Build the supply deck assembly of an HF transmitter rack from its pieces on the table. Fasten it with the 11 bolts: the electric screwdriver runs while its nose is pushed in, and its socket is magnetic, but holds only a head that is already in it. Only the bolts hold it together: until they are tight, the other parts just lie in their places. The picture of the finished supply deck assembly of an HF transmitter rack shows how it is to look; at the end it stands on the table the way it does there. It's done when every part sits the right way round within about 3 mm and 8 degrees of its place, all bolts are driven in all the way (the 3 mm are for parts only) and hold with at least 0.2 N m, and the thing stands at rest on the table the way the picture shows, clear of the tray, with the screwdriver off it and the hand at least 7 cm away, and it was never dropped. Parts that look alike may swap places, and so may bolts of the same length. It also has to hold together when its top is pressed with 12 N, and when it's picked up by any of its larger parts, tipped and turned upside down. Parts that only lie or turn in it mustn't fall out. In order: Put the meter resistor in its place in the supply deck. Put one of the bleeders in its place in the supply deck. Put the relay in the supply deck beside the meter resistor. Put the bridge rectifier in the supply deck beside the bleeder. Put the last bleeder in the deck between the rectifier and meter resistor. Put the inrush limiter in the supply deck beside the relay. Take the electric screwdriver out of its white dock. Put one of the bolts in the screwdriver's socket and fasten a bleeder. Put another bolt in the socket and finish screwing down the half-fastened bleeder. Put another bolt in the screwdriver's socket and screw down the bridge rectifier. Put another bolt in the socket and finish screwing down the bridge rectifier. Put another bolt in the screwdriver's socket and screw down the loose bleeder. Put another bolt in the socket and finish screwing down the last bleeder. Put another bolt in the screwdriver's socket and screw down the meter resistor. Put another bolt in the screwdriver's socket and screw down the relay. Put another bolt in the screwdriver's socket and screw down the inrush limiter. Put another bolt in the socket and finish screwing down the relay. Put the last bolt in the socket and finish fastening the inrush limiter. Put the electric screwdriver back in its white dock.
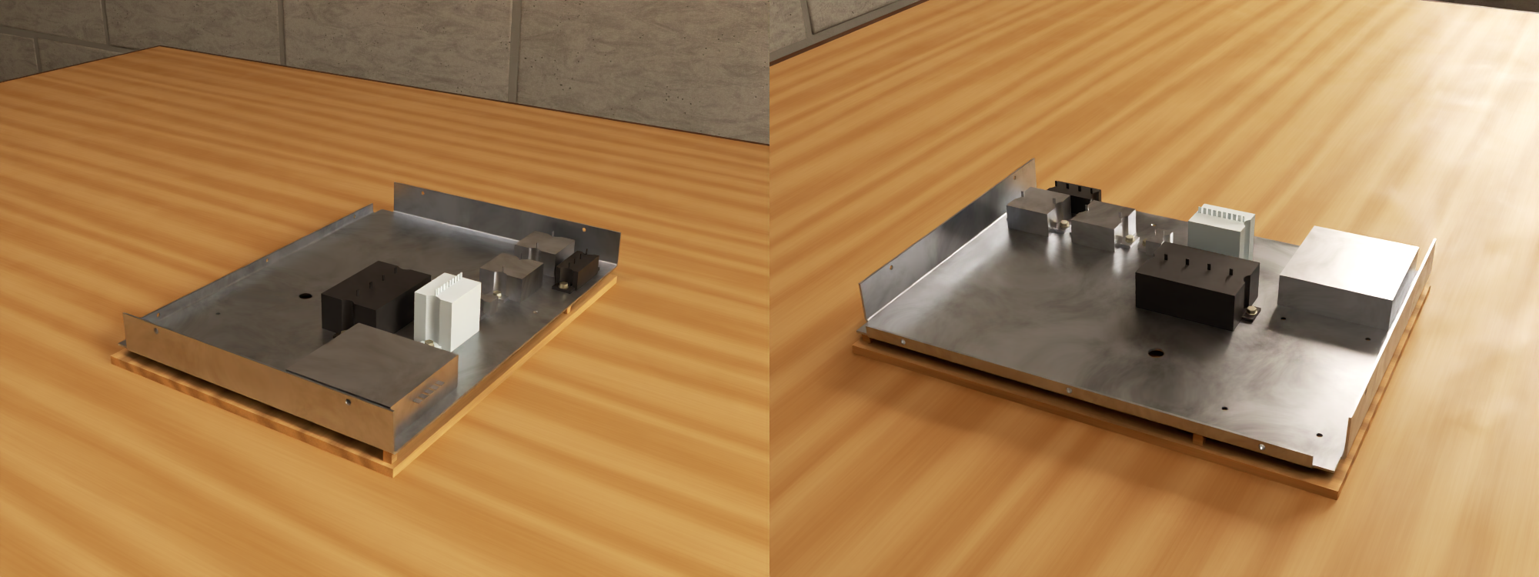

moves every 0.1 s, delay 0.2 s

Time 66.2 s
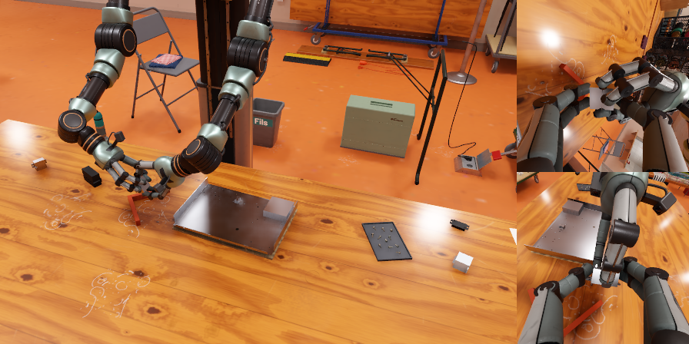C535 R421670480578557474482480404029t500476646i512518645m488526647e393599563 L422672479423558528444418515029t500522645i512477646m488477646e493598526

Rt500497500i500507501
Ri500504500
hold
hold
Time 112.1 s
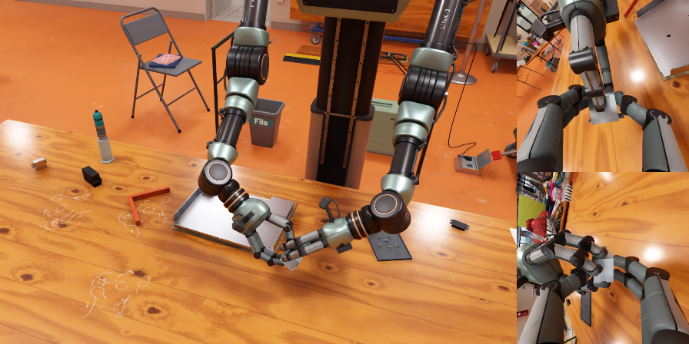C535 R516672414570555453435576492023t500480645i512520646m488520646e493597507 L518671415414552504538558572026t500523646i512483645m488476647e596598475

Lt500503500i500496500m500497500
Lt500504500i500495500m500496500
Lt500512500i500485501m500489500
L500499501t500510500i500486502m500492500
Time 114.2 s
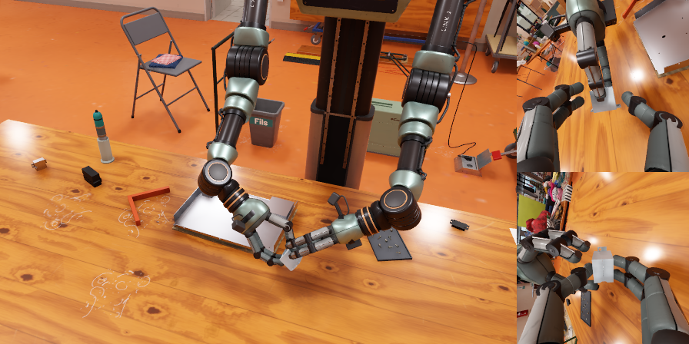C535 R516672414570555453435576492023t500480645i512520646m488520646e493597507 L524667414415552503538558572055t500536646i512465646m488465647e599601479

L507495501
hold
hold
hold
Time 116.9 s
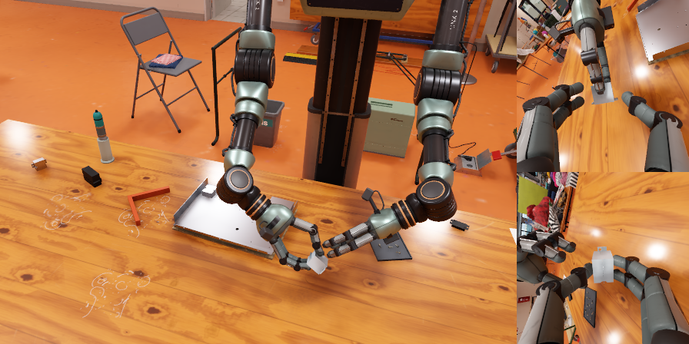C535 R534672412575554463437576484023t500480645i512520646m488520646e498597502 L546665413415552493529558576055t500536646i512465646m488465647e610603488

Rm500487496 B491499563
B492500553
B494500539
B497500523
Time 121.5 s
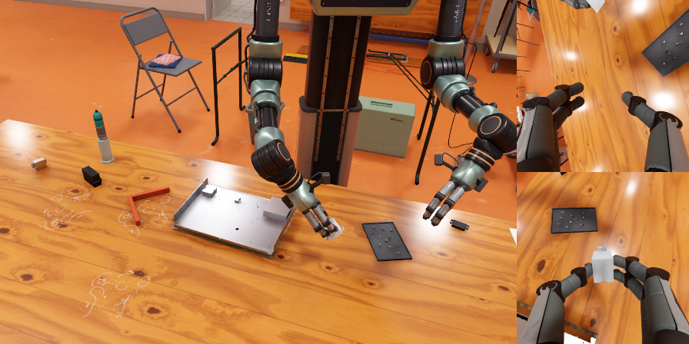C535 R542676445560579493512482402023t500480645i512520646m488520646e503608526 L604658431448578465553561558055t500536646i512465646m488465647e630608531

R480502525484471510500 L520493511494506486500
R481502524485471510500 L519494511494506487500
R480503523486471509500 L519493511494506487500
R480503524486470509500 L520493512495506487500
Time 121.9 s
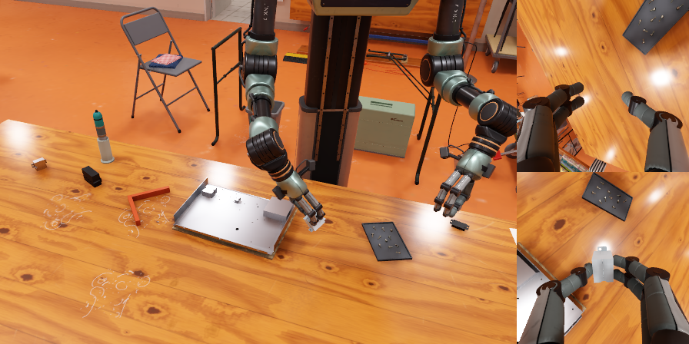C535 R533677455550587497554466423023t500480645i512520646m488520646e500608535 L613655435461584462569554548055t500536646i512465646m488465647e632608538

R480503524487469509500 L520493512495506487500
R479503525488469509500 L519493512495506487500
R479503524489469509500 L519493512495507487500
R480503524489468508500 L520493511494507487500
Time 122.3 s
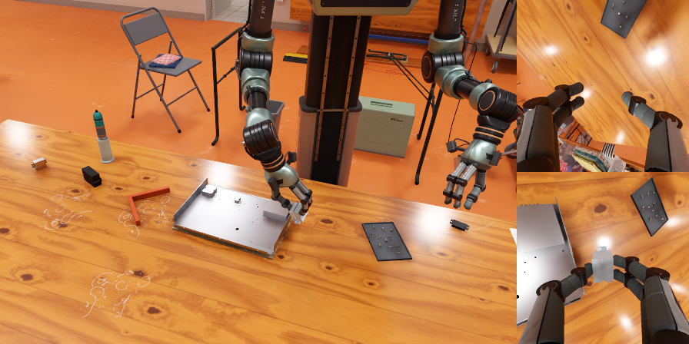C535 R524679465539592500585464462023t500480645i512520646m488520646e497607543 L622652440474587458583543537055t500536646i512465646m488465647e635608544

R480502524490467508500 L520494511494507486500
R480503524491468508500 L520494512495507487500
R481503524493468508500 L520494512495507487500
R480503525493467508500 L520494512495507487500
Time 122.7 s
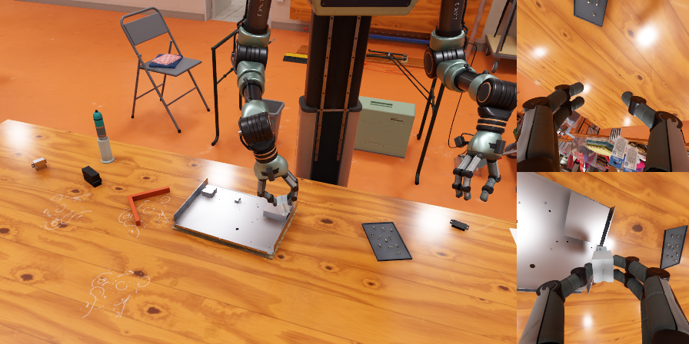C535 R515680475527596501596473510023t500480645i512520646m488520646e493605551 L630650444486587453593528525055t500536646i512465646m488465647e640607551

R480502524494468508500 L518494511495506489500
R481501524495468507500 L517494511496506490500
R481502525496466507500 L515496510496505490500
R481503525496466507500 L513496507497505492500
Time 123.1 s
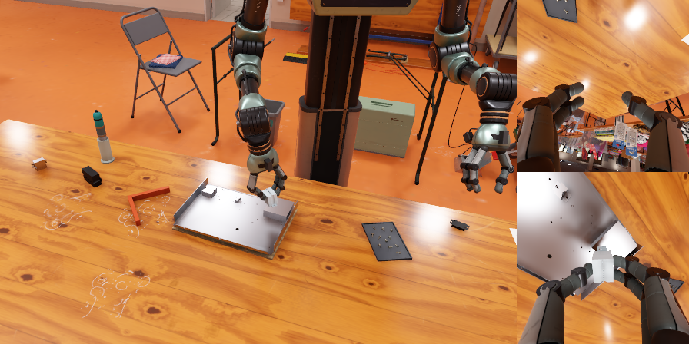C535 R507681484516599503585484551023t500480645i512520646m488520646e491603558 L638648448495586448598515515055t500536646i512465646m488465647e644604557

R480504524497467507500 L510497506497504494500
R480505523497468507500 L508497505498503495500
R485512518498476505500 L506497504498502496500
R493520510499488503500 L505497503499501497500
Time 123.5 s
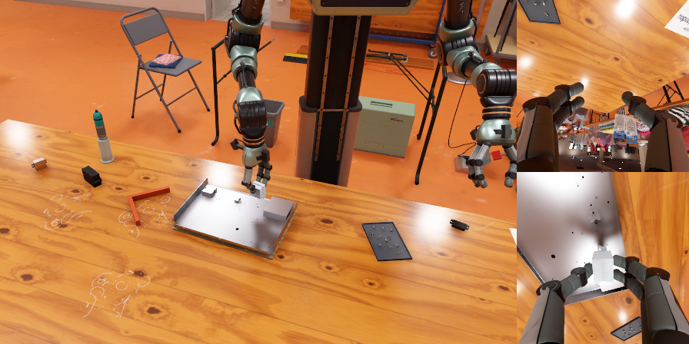C535 R498683496504600503546496588023t500480645i512520646m488520646e487598568 L644646451501583445600504507055t500536646i512465646m488465647e651601563

R499521503 L504499502499501498500
R500515499 L504499501499501498500
R500508499500500500500
L501499501500501499500
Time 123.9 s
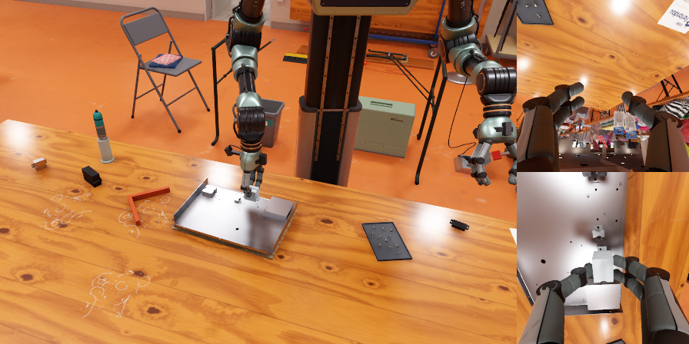C535 R496691498501600502537497593023t500480645i512520646m488520646e490599568 L646646452503582443600500505055t500536646i512465646m488465647e653600564

R500500501m500487495
L499499501500500500500
L499499501
hold
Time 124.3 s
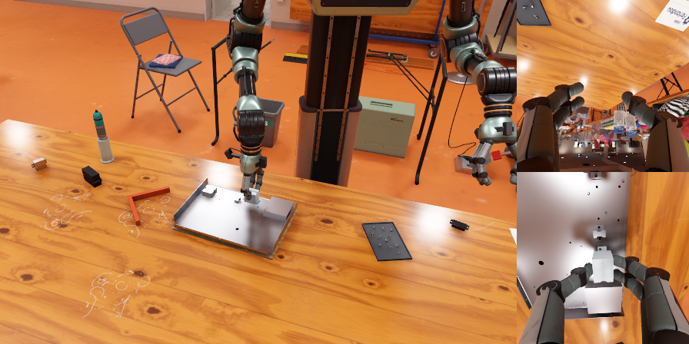C535 R496692498501600502537497593023t500480645i512520646m488520646e490599567 L646646452503582443600499505055t500536646i512465646m488465647e653599565

hold
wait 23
R500501499
R500504498499500501500
R500506498
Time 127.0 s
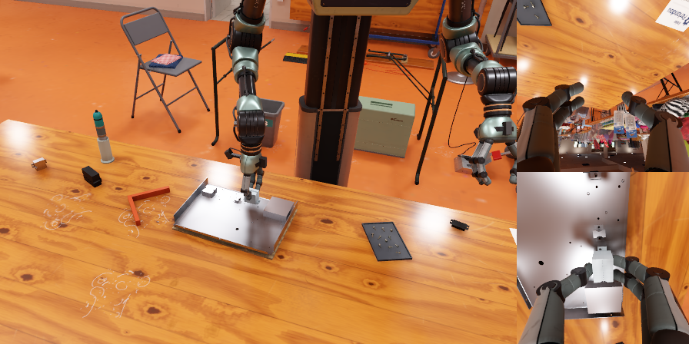C535 R496692498501600502537497593023t500480645i512520646m488519646e490599567 L646646452503582443600499505055t500536646i512465646m488465647e653599565

R499506499m500488496
hold
R499501500
R500500500
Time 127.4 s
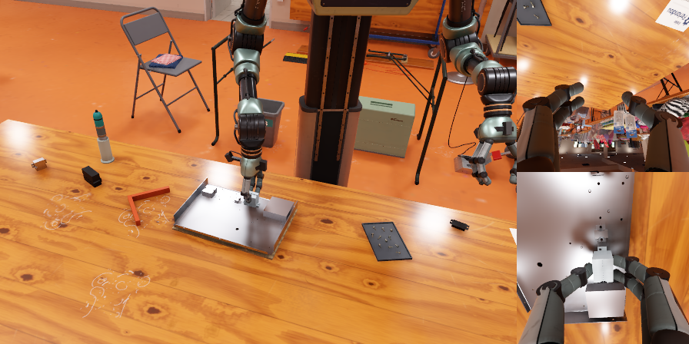C535 R496695497500600502537498593023t500480645i512520646m488520646e491600566 L646646452503582443600499505055t500536646i512465646m488465647e653599565

hold
hold
hold
hold
hold
hold
hold
hold
hold
hold
Rt500516494
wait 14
R500500500
R500501500
hold
R500501501
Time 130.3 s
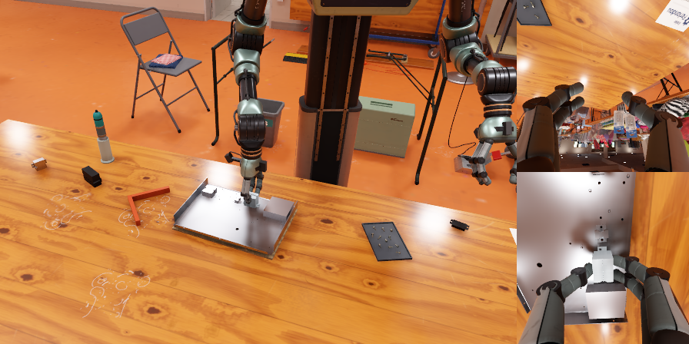C535 R496695497500600502537499593023t500480645i512520646m488520646e491600566 L646646452503582443600499505055t500536646i512465646m488465647e653599565

R500502501
hold
R500501500
hold
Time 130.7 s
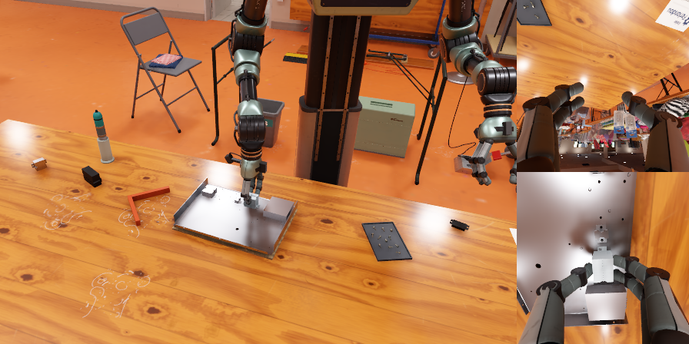C535 R496696497500600502537499593023t500480645i512520646m488520646e491600566 L646646452503582443600499505055t500536646i512465646m488465647e653599565

hold
Rm500488496
R500500501
hold
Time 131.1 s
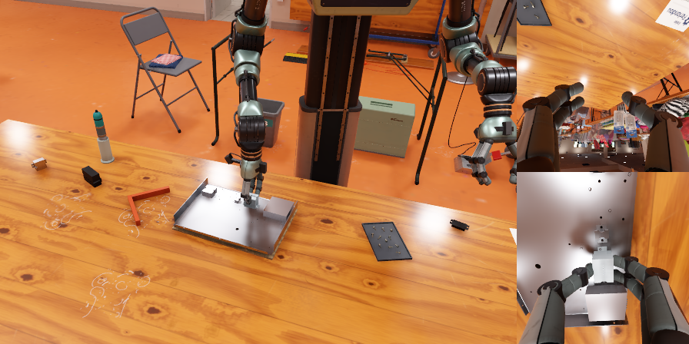C535 R496696497500600502537499593020t500482645i512519646m488518646e491600566 L646646452503582443600499505055t500536646i512465646m488465647e653599565

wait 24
Rt500513495i500490497m500489496
Rt500506498i500495499m500495499
Rt500499500i500501500m500501500
Rt500498500i500502500m500502500
Rt500498500i500503500m500503500
Rt500497500i500504500m500504500
Ri500503500m500503500
Ri500501500
Rt500497500i500501500m500501500
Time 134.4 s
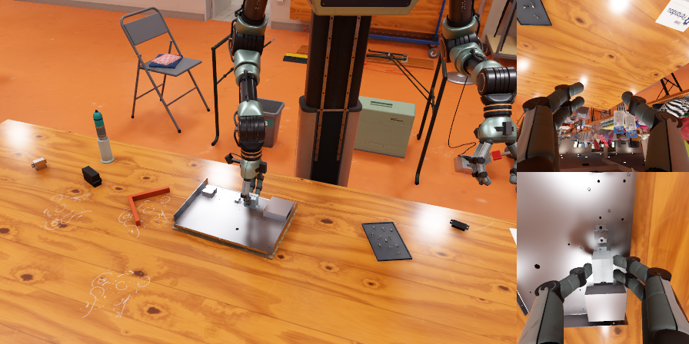C535 R496696497500600502537498593028t500478645i512522646m488522646e491600566 L646646452503582443600499505055t500536646i512465646m488465647e653599565

Rm500501500
hold
Ri500501501m500501501
hold
R500498500
R500496500
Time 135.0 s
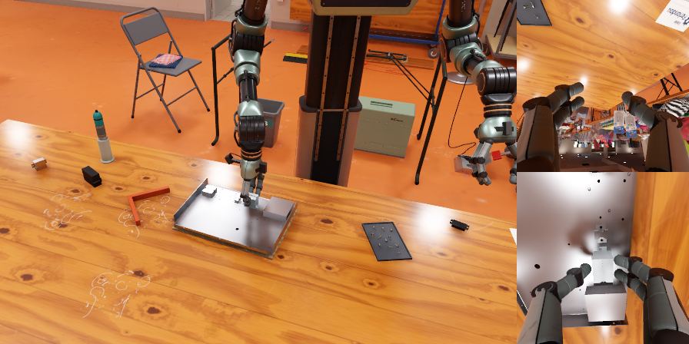C535 R496696497500600502537499593033t500475645i512525647m488524647e491600566 L646646452503582443600499505055t500536646i512465646m488465647e653599565

R500493500
R500489501
R500485500
R500481500
